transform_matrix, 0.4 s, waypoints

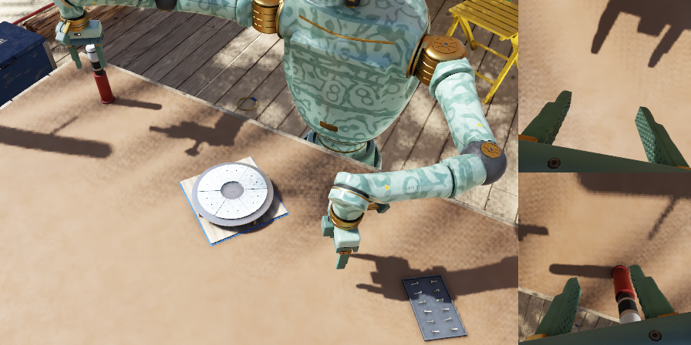R 457 -633 215, 0 0 -100, 57 -82 -1, 56. L 579 208 76, 0 -1 -100, 83 56 -1, 73. Base. Camera 1157 340 976, -57 -34 -75, -51 86 0
right matrix: 0.818 0.575 -0.004 0.457 0.575 -0.818 0.004 -0.633 -0.001 -0.006 -1.000 0.215; gripper: 0.056
left matrix: -0.564 0.826 -0.002 0.579 0.826 0.564 -0.008 0.208 -0.005 -0.006 -1.000 0.076; gripper: 0.073
base: 0.000 0.000 0.000

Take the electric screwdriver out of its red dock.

right matrix: 0.963 0.268 0.000 0.378 0.268 -0.963 0.001 -0.708 0.001 -0.001 -1.000 0.237
left matrix: -0.563 0.826 -0.002 0.579 0.826 0.563 -0.009 0.208 -0.006 -0.006 -1.000 0.077
